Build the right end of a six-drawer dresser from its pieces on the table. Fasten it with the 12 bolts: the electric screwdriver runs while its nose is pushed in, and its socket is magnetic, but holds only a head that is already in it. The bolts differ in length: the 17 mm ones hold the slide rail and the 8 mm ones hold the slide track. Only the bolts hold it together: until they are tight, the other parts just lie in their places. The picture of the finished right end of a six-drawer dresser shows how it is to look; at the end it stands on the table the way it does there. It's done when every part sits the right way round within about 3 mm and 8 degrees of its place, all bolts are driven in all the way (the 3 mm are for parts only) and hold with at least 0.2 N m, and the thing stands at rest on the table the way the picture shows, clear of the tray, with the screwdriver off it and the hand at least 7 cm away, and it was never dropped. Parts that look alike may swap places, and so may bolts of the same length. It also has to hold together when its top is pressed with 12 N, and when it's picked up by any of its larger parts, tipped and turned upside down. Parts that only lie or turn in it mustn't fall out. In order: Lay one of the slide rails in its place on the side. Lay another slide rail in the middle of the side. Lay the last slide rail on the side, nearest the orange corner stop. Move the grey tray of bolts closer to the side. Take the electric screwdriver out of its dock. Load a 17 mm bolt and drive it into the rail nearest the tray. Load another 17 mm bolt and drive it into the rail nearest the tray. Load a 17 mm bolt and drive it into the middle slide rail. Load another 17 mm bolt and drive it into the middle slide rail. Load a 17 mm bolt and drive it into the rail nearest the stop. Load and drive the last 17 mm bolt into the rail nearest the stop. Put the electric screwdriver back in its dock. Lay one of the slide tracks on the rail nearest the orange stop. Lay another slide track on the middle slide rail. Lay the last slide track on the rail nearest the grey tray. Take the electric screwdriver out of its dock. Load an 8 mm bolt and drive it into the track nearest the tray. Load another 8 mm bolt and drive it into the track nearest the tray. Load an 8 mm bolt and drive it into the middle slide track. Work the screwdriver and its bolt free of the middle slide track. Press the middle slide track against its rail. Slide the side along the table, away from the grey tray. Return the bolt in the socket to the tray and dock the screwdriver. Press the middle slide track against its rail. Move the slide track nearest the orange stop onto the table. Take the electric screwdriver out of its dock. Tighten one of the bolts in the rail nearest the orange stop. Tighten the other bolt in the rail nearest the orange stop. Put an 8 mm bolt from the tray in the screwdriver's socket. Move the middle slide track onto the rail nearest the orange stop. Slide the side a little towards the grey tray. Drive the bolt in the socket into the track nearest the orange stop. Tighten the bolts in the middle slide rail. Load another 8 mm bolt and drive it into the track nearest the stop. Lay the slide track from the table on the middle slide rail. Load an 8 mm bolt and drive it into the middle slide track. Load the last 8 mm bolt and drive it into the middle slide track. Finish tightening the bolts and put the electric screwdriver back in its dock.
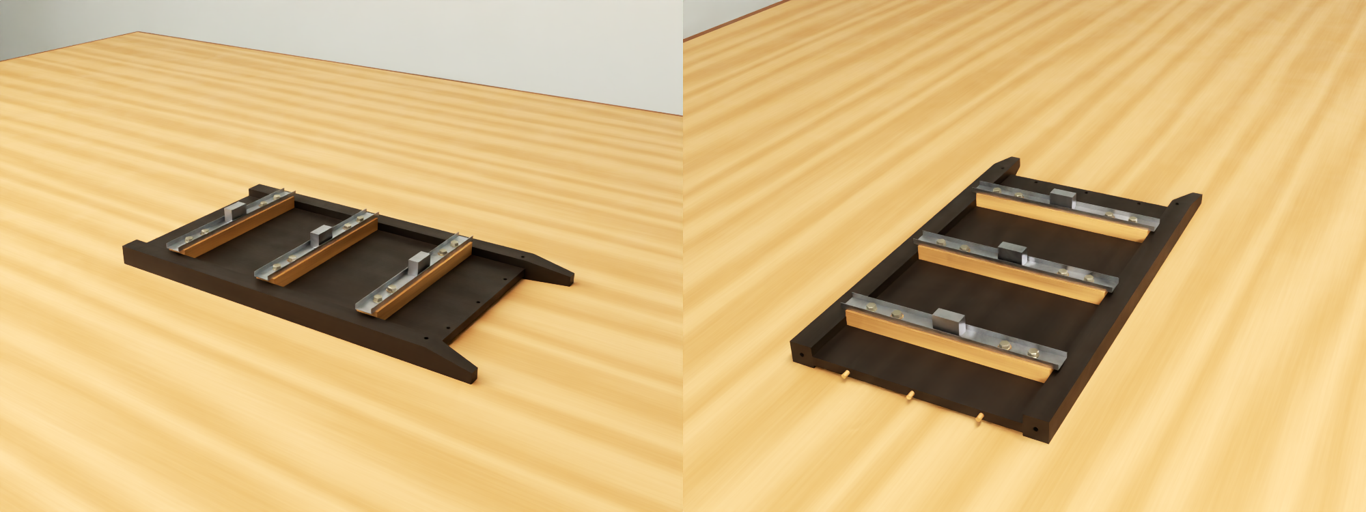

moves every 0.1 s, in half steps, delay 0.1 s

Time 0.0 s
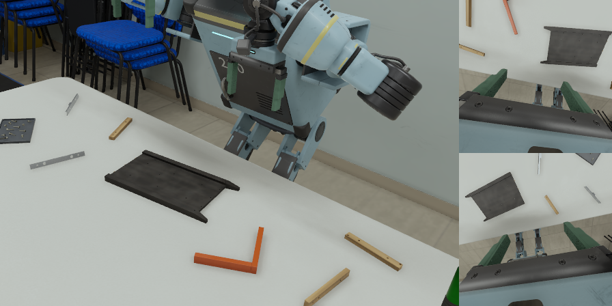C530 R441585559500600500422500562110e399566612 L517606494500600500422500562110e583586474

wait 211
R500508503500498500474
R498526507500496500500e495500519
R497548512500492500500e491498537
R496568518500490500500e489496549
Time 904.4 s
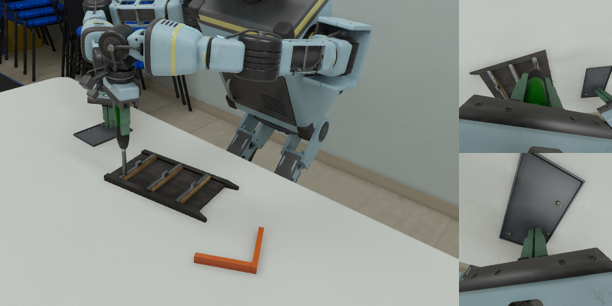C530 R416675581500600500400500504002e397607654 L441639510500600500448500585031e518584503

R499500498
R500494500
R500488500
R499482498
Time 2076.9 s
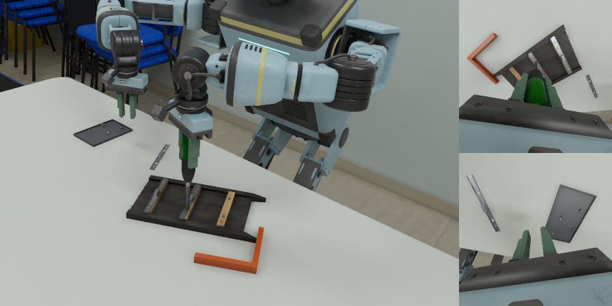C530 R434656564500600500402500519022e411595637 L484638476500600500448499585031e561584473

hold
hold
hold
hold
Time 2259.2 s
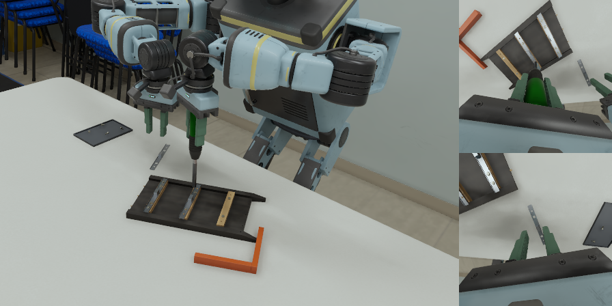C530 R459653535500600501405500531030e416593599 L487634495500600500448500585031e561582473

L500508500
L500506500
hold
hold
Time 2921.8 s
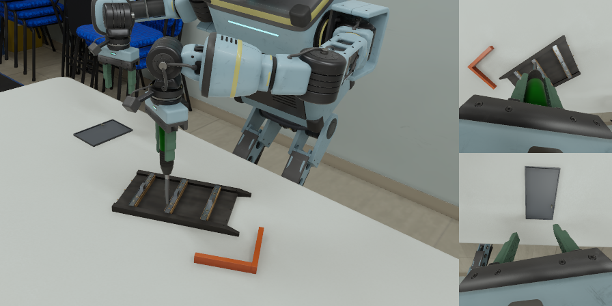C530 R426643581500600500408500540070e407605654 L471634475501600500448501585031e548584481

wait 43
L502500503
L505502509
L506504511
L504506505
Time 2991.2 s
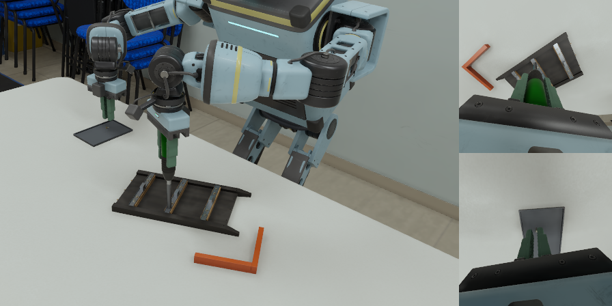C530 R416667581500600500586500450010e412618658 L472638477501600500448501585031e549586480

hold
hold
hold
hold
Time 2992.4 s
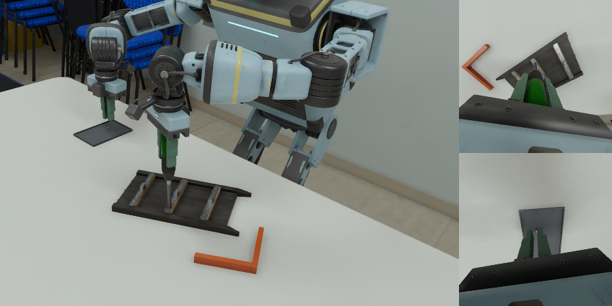C530 R416667581500600500587500450010e412618658 L472638477501600500448501585031e549586480

hold
hold
hold
hold
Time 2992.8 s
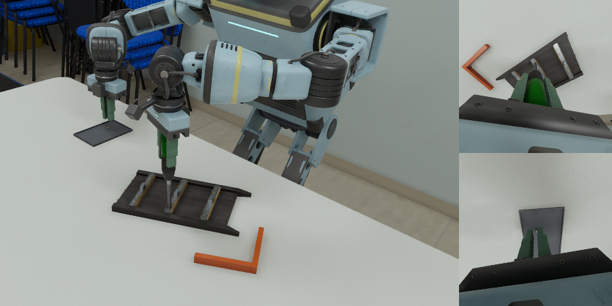C530 R416667581500600500587500450010e412618658 L472638477501600500448501585031e549586480

hold
hold
hold
hold
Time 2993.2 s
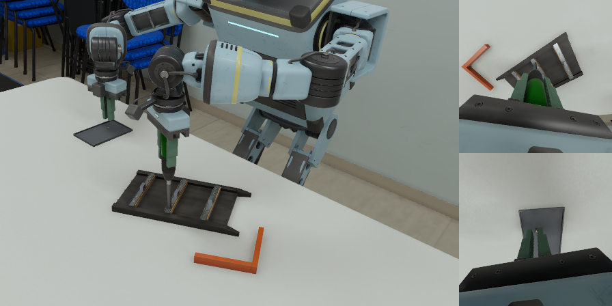C530 R416667581500600500587500450010e412618658 L472638477501600500448501585031e549586480

hold
hold
hold
hold
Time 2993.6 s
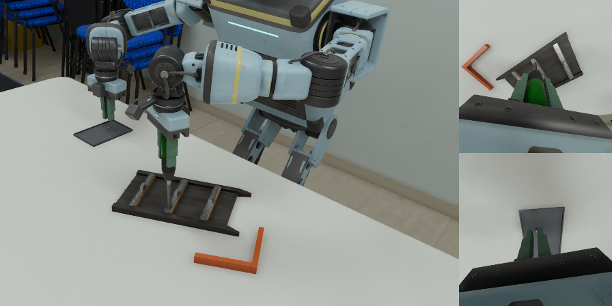C530 R416667581500600500587500450010e412618658 L472638477501600500448501585031e549586480

hold
hold
hold
hold
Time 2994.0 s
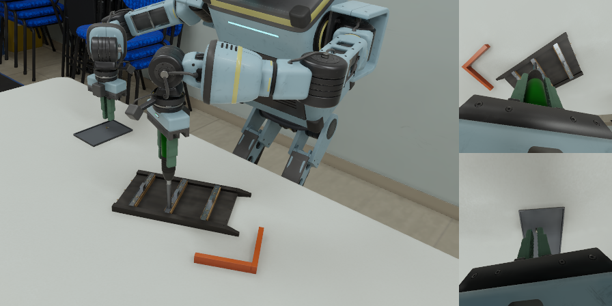C530 R416667581500600500587500450010e412618658 L472638477501600500448501585031e549586480

hold
hold
hold
hold
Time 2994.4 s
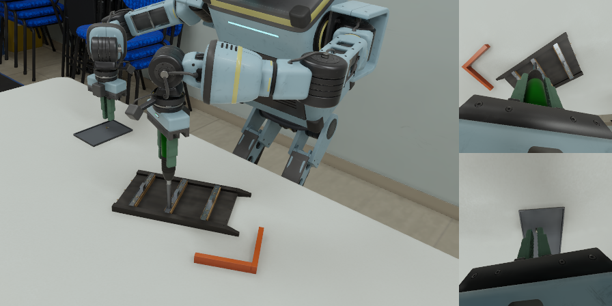C530 R416667581500600500587500450010e412618658 L472638477501600500448501585031e549586480

hold
hold
hold
hold
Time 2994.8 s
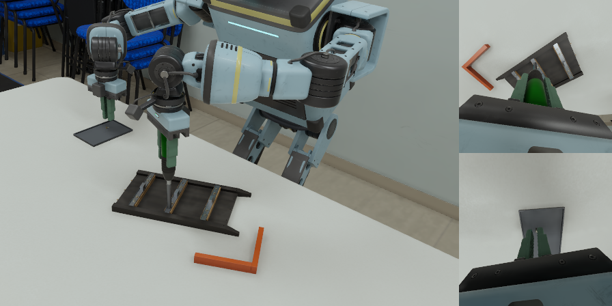C530 R416667581500600500587500450010e412618658 L472638477501600500448501585031e549586480

hold
hold
hold
hold
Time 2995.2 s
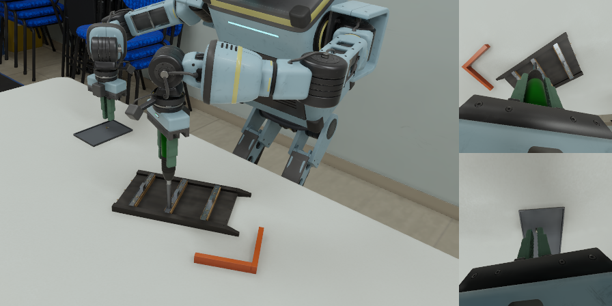C530 R416667581500600500587500450010e412618658 L472638477501600500448501585031e549586480

hold
hold
hold
hold
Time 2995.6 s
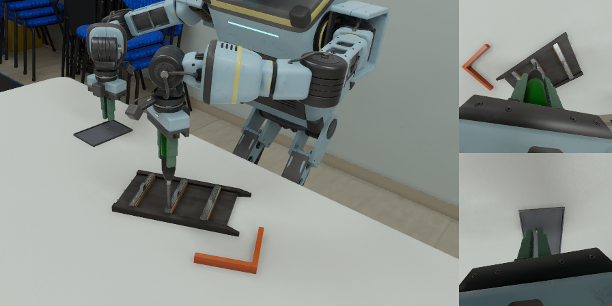C530 R416667581500600500587500450010e412618658 L472638477501600500448501585031e549586480

hold
hold
hold
hold
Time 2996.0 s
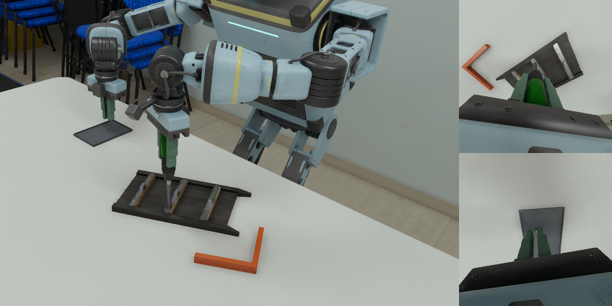C530 R416667581500600500587500450010e412618658 L472638477501600500448501585031e549586480

hold
R500500500500502500500
R500504500500510500500e499496498
R502510499500518500500
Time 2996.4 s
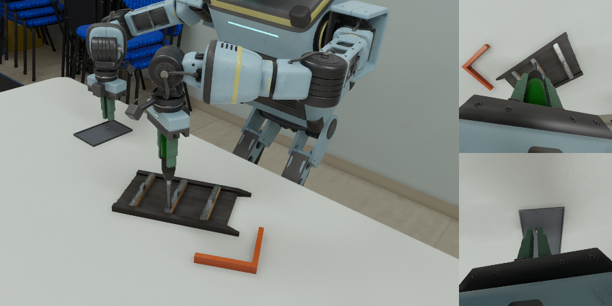C530 R416667581500600500586500450010e412618658 L472638477501600500448501585031e549586480

R502512499500518500500
R503512500
R501512502
R501512502
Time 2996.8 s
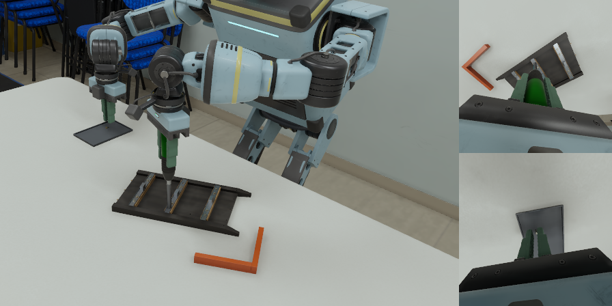C530 R417669581500600500580500441010e412619658 L472638477501600500448501585031e549586480

R500512500
R502512499
R502510499
R501508502
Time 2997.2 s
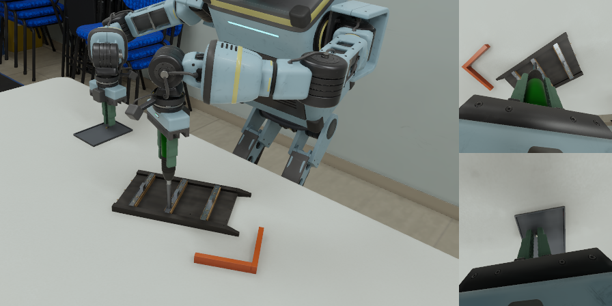C530 R417672581500600500581500441010e412620658 L472638477501600500448501585031e549586480

R500508503
R498508501
R499508498
R500506500
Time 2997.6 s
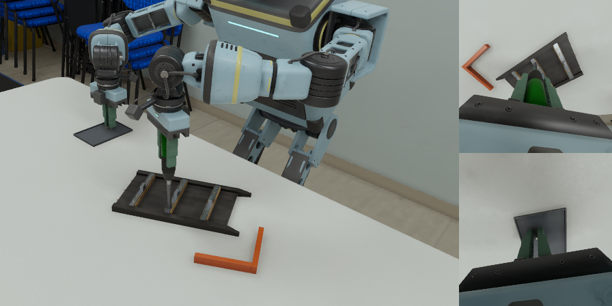C530 R417674581500600500581500441010e413620658 L472638477501600500448501585031e549586480

R500506500
R498506501
R500500500 L500498500
hold
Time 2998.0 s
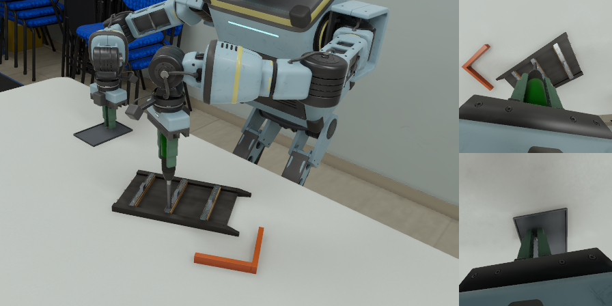C530 R417675581500600500581500441010e413620658 L472638477501600500448501585031e549586480

hold
hold
hold
hold
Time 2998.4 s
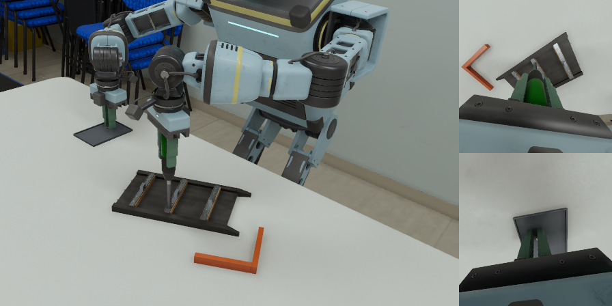C530 R417675581500600500581500441010e413620658 L472638477500600500448500585031e549586480

hold
hold
R500500500500500500490
hold
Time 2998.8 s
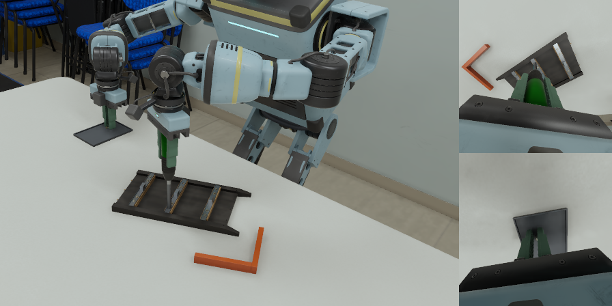C530 R417675581500600500581500441010e413620658 L472638477501600500448500585031e549586480

hold
hold
hold
hold
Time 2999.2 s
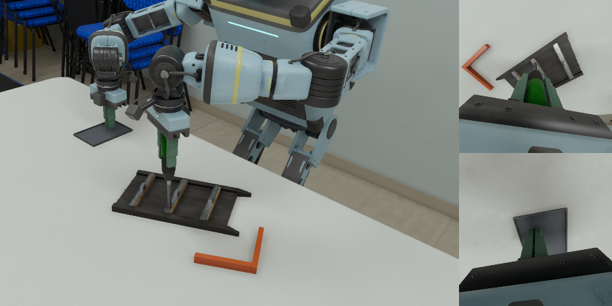C530 R417675581500600500581500441002e413620658 L472638477501600500448500585031e549586480

hold
R501496502
R501490502
R500484503
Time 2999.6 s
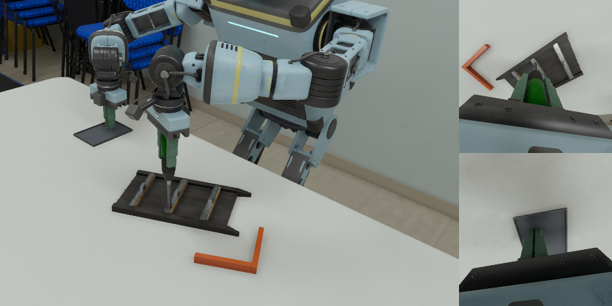C530 R417674581500600500581500441002e413620658 L472638477501600500448500585031e549586480

R498482501
R499484498
R500486497
R502492499
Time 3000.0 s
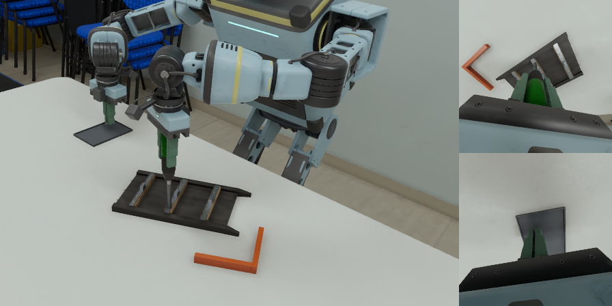C530 R417671581500600500581500441002e412619658 L472638477501600500448500585031e549586480

hold
hold
hold
hold
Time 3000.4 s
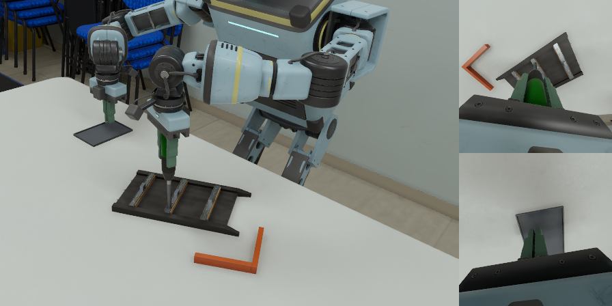C530 R417670581500600500581500441002e412619658 L472638477501600500448500585031e549586480

hold
hold
hold
hold
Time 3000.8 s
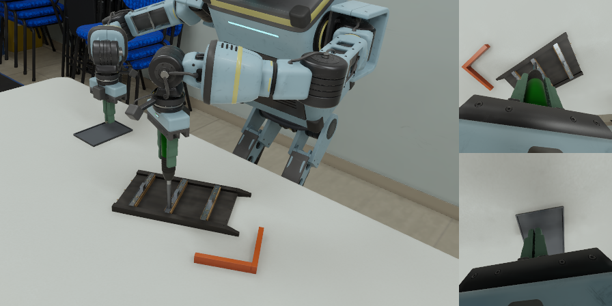C530 R417670581500600500581500441002e412619658 L472638477501600500448500585031e549586480

hold
hold
hold
hold
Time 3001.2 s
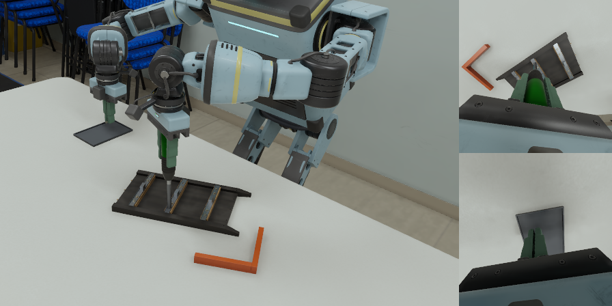C530 R417670581500600500581500441002e412619658 L472638477501600500448500585031e549586480

hold
hold
hold
hold
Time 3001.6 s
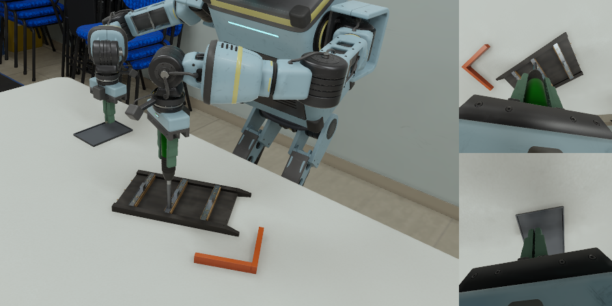C530 R417670581500600500581500441002e412619658 L472638477501600500448500585031e549586480

hold
hold
hold
hold
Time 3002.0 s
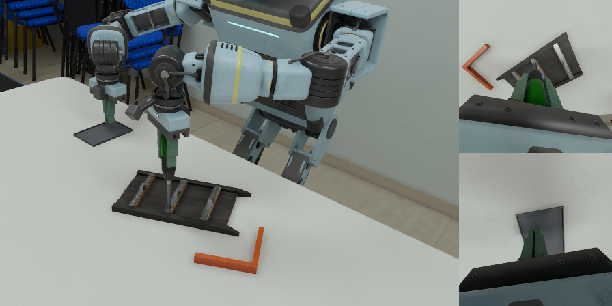C530 R417670581500600500581500441002e412619658 L472638477501600500448500585031e549586480

hold
hold
hold
hold
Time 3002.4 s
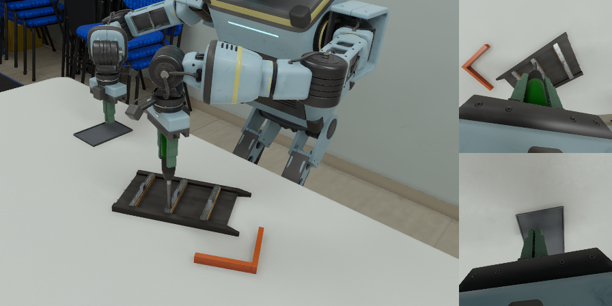C530 R417670581500600500581500441002e412619658 L472638477501600500448500585031e549586480

hold
hold
hold
hold
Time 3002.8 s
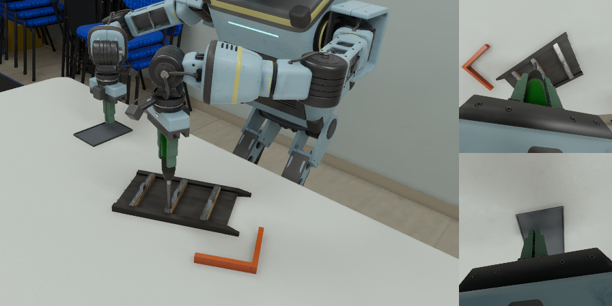C530 R417670581500600500581500441002e412619658 L472638477501600500448500585031e549586480

hold
hold
hold
hold
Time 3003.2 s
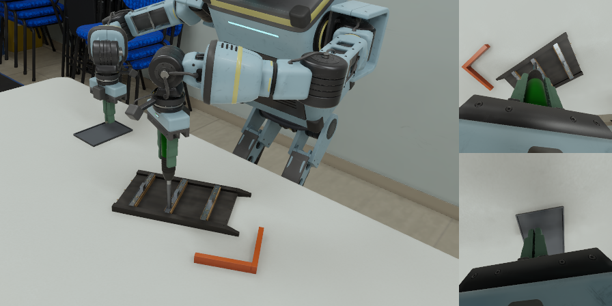C530 R417670581500600500581500441002e412619658 L472638477501600500448500585031e549586480

hold
hold
hold
hold
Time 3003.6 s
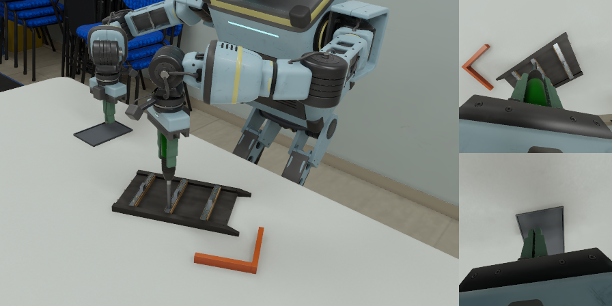C530 R417670581500600500581500441002e412619658 L472638477501600500448500585031e549586480

hold
hold
hold
hold
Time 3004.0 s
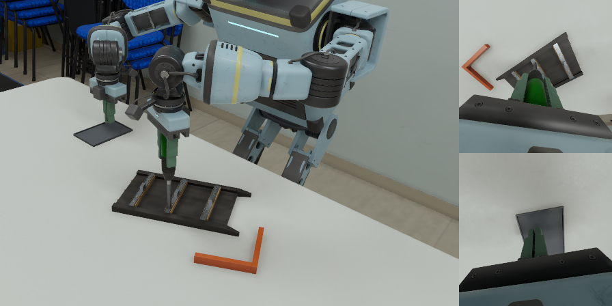C530 R417670581500600500581500441002e412619658 L472638477501600500448500585031e549586480

hold
hold
hold
hold
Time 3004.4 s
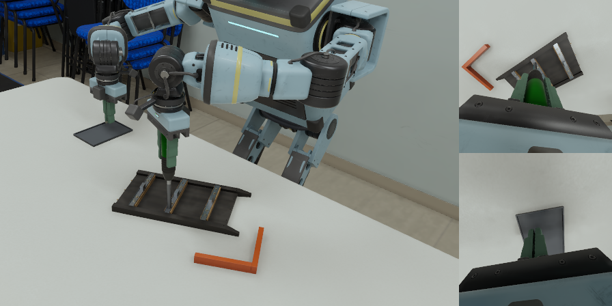C530 R417670581500600500581500441002e412619658 L472638477501600500448500585031e549586480

hold
hold
hold
R500498500
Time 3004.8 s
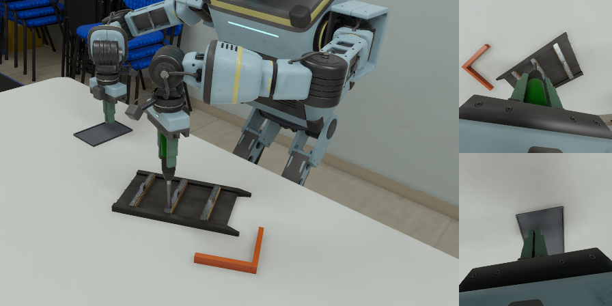C530 R417670581500600500581500441002e412619658 L472638477501600500448500585031e549586480

R502484499
R502464496499498498500
R518452484487480487500 L501498507494500502500
R540450469474458472500 L502498516487500503500
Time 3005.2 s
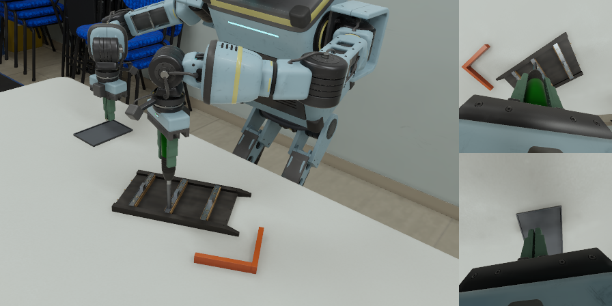C530 R417666581500600500581500441002e412618658 L472638477501600500448500585031e549586480

R557460459459444463500 L506498524478500504500
R564470453448436462500 L508498529472500506500
R569476449437436465500 L509502534469500506500
R572476449433438469500 L509504534469500506500
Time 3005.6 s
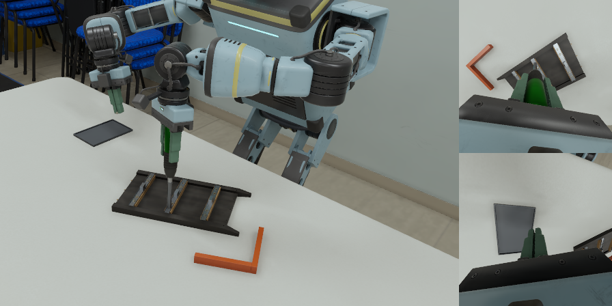C530 R428658573528594479593468480002e412616661 L473639481497599484448512584031e551584479

R572478446426444474500 L509506534469500506500
R574482442420450478500 L509508534469500506500
R579486442418456482500 L506506528475500504500e483490508
R583490438415462485500 L502502519482500503500
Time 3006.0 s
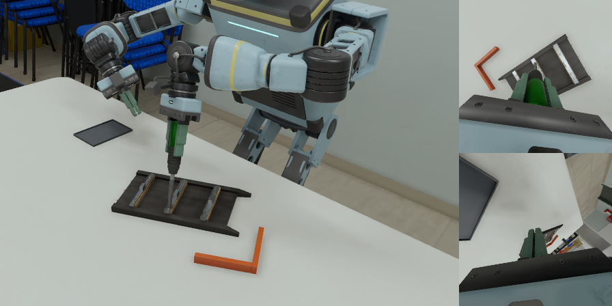C530 R444653561559566453581456540002e416623664 L475640489492592461447529579031e550583480

R585492437416470489500 L500498510
R581494442423480492500 L502494503
R562498459445490494500 L502486499
R537500479473496498500 L499478498502500499500
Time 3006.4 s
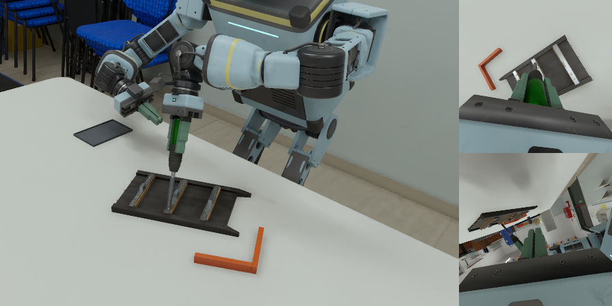C530 R461651548576527440564486575002e429644657 L475640491490588454446534577031e548582481

R520500487490498500500 L497474512506500498500
R516504488494498499500 L493472531510500497500
R514504489494498499500 L493464556518500497500
R515502491494500499500 L492454577524500494500
